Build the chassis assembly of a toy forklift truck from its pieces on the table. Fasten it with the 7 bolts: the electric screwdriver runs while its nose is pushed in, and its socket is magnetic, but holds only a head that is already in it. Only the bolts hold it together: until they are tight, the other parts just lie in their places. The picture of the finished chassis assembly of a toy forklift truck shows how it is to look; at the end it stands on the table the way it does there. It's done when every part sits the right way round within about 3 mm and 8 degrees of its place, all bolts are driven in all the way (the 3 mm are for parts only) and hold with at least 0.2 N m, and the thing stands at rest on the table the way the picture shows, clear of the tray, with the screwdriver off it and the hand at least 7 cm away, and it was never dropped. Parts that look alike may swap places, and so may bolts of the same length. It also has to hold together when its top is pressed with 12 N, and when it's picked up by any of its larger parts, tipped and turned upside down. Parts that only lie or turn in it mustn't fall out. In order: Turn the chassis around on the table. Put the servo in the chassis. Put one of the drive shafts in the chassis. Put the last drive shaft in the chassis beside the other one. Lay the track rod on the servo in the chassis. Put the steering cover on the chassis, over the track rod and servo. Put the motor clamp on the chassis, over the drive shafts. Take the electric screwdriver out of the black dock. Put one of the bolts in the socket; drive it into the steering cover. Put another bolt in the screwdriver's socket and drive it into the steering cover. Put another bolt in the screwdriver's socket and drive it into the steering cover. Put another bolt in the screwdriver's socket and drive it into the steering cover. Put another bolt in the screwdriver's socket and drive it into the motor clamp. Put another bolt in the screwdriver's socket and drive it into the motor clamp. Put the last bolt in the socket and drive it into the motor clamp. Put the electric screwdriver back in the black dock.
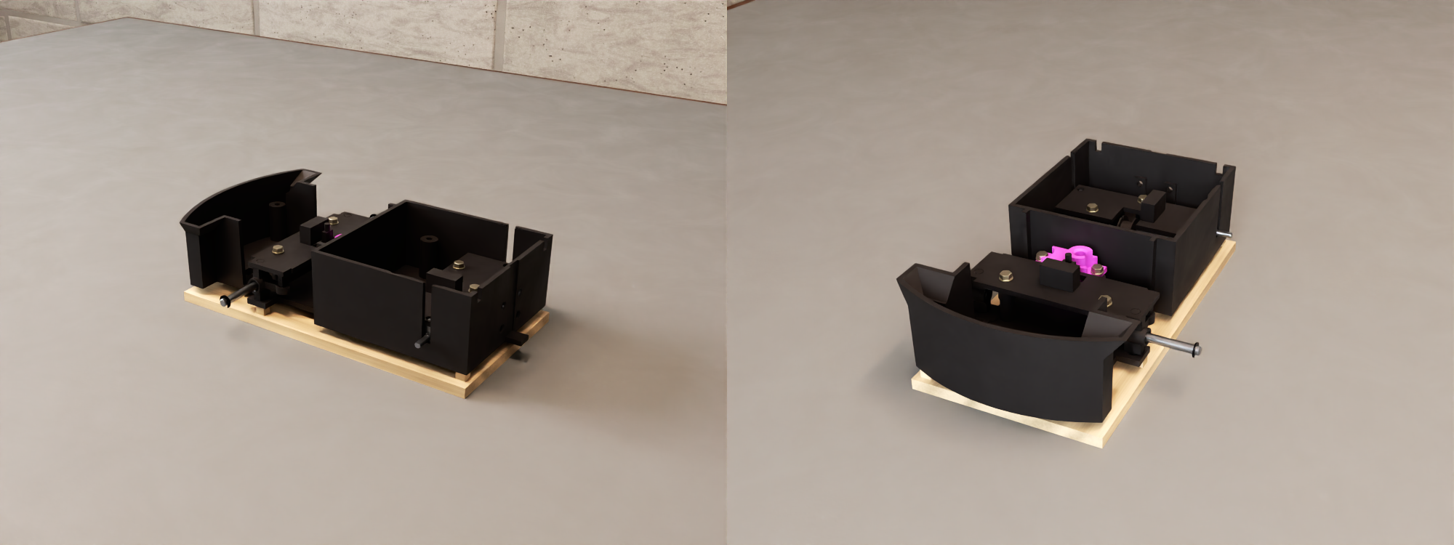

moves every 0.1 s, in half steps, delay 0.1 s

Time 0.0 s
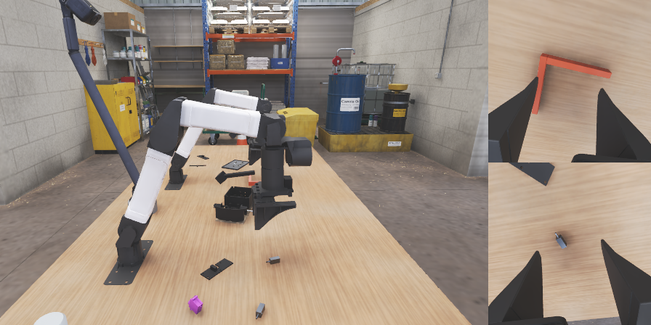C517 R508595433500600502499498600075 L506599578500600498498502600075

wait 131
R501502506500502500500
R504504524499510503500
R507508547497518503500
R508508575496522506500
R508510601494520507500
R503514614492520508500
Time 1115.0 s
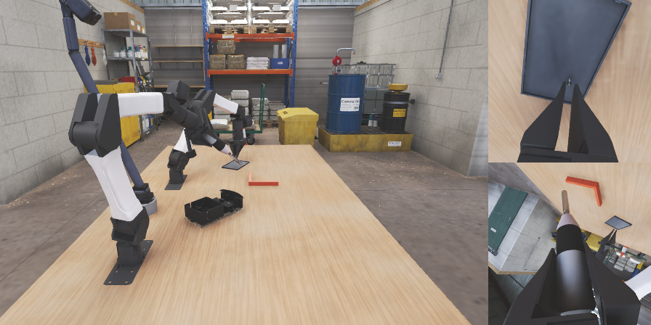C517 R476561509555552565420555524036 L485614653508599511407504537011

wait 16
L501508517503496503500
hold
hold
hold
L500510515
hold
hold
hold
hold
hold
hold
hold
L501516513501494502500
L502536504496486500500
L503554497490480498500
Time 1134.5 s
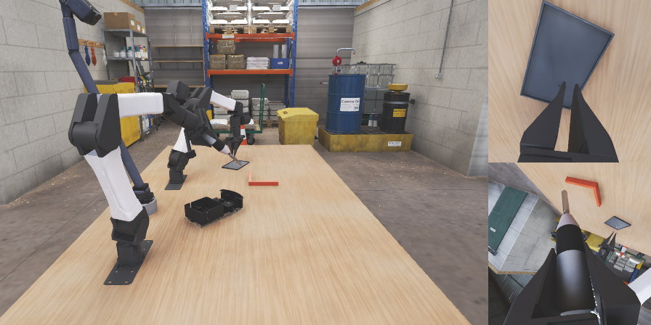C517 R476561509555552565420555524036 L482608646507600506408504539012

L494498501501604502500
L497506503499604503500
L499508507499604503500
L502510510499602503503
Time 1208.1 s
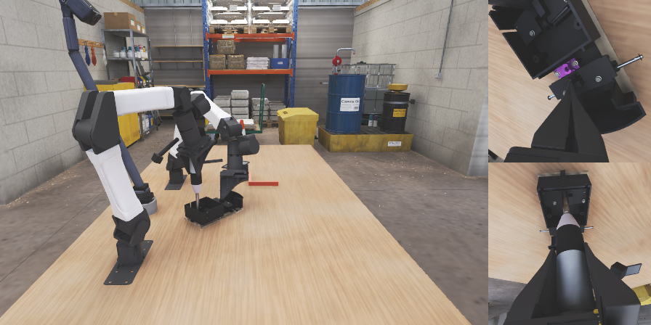C517 R460580480518593531420496559036 L478607499502587450508549587000

hold
hold
R468542459478498520500
hold
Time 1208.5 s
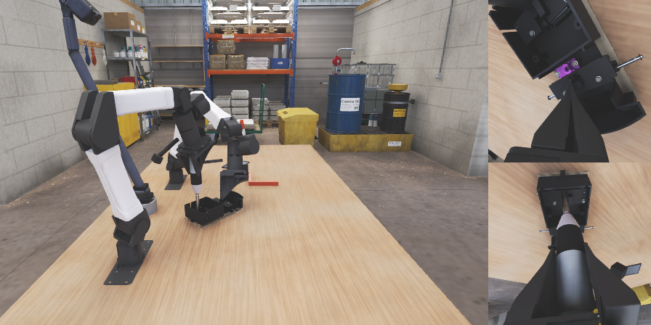C517 R460580480518593531419496559036 L478607499502587450508549587000

hold
R468542459
hold
R468542459479498518500
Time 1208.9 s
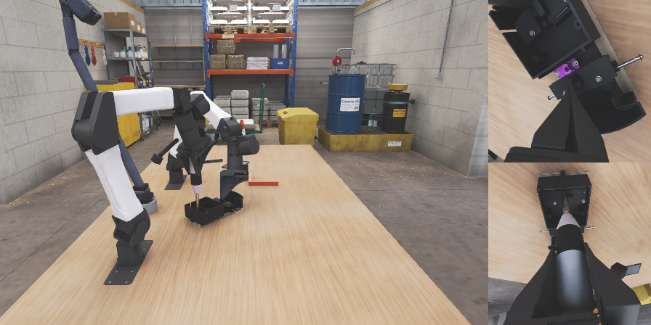C517 R460580480518593531419496559036 L478607499502587450508549587000

hold
R469540459
R470542461478498520500
R469542459
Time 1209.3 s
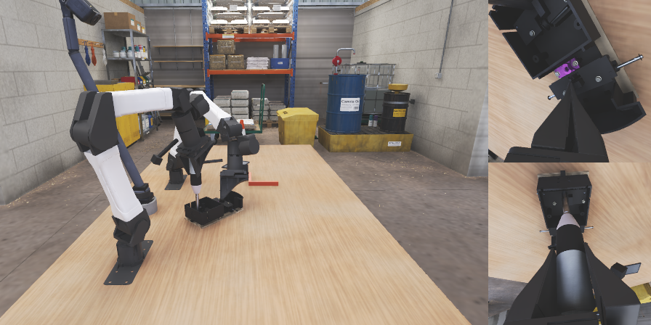C517 R460580480519593532419496559036 L478607499502587450508550587000

hold
R469542459476498521500
hold
R467544458
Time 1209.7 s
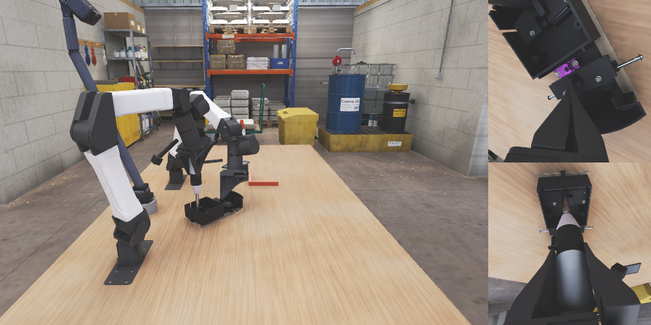C517 R460580480519593532419496559036 L478607499502587450508550587000

hold
hold
hold
hold
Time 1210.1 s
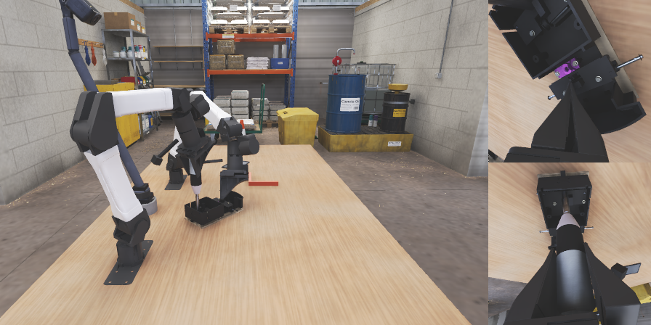C517 R460580480519593532419496559036 L478607499502587450508550587000

hold
hold
hold
hold
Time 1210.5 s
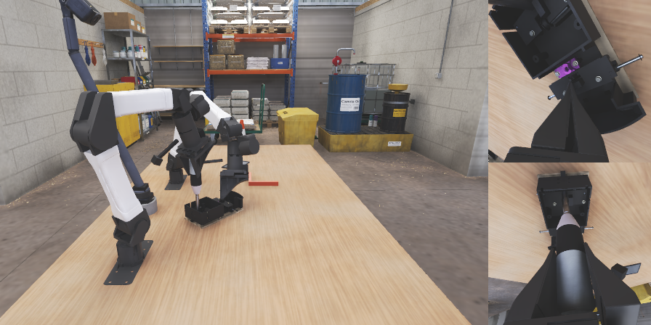C517 R460581480518593532419496559036 L478607499502587450508550587000

hold
hold
hold
hold
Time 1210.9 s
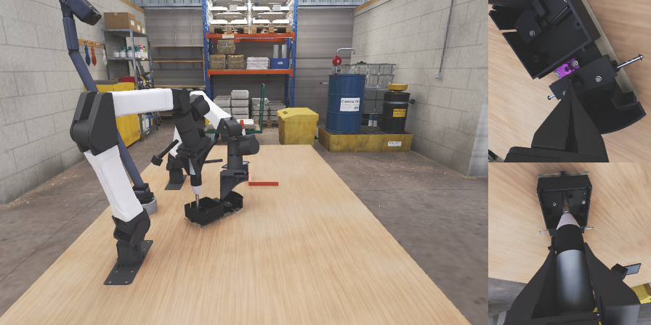C517 R460581480518593532419496559036 L478607499502587450508550587000

hold
hold
hold
hold
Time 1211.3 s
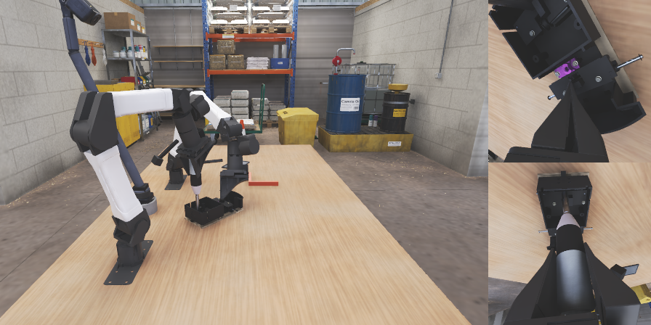C517 R460581480518593532418496558036 L478607499502587450508550587000

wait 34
R468538461477502518500
R483516475487502510500
R496494491496500502500
R501482497500500500500
R504474500501500497500
R502472499
R500466496499500498500
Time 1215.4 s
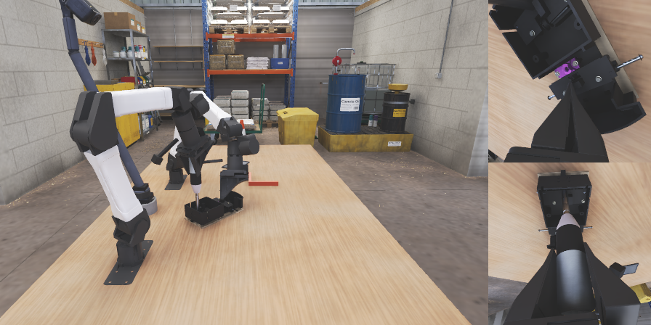C517 R460579480518593533418496558036 L478607499502587450508550586000

R503454497
R504440498503500497500
R507440501
R510450509504500494500
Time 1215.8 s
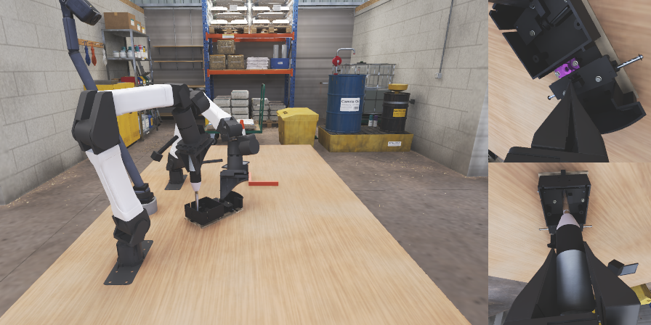C517 R460576480518593532418496558036 L478607499502587450508550586000

R510464509
R509476507503500497500
hold
hold
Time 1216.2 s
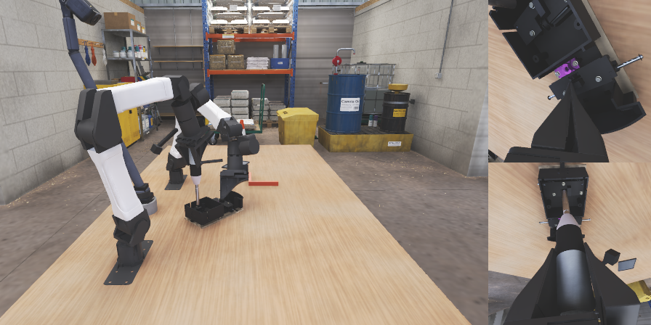C517 R460572481518593533418496558036 L478607499502587450508550586000

hold
hold
hold
hold
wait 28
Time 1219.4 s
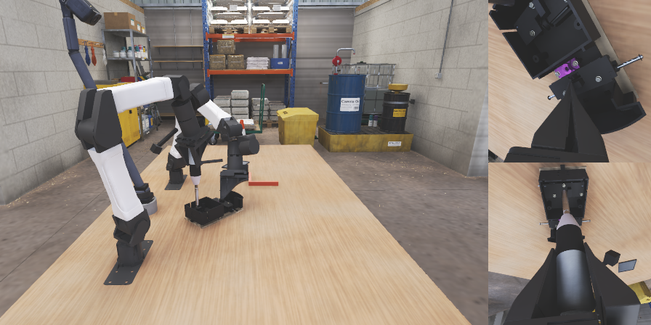C517 R460572480518593532418495558036 L478607499502587450508550586000

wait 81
R510482504 L490568539527496506500
R514476498505506496500 L492538527519498505500
R526468489505512496500 L496508517512498502500
R545454479506524493500 L498484510506500498500
R567446467507536491500 L501468508503500497500
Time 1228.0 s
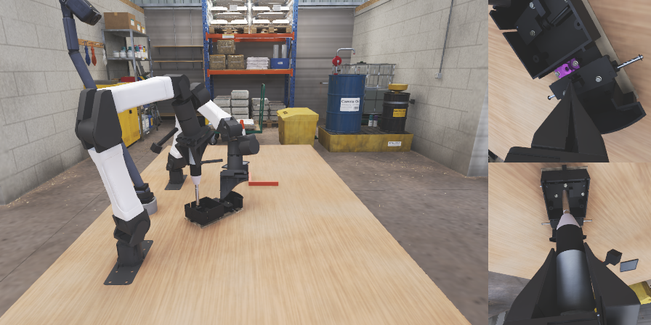C517 R462570479519593532421495561036 L478606498502586450508550586000

R583448456506544489500 L504460516504502494500
R591456444506548489500 L511452526507502491500
R590464431504550490500 L525444539508502483500
R587468424504552490500 L541440561510500478500
